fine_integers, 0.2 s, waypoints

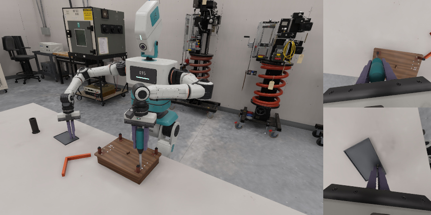R 465 -352 17, 13 16 -98, -77 64 0, 6. L 530 247 205, 1 0 -100, 26 -97 1, 37. Base. Camera 1070 628 687, -81 -42 -40, -48 88 4
46531,-35166,1723,-12511,26707,1314,625,53002,24675,20463,31099,4052,220,3694,0,0,0

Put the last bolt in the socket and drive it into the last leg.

46550,-35167,1629,-12509,26712,1323,518,52892,24667,20391,31119,4061,111,0,1,-1,-2
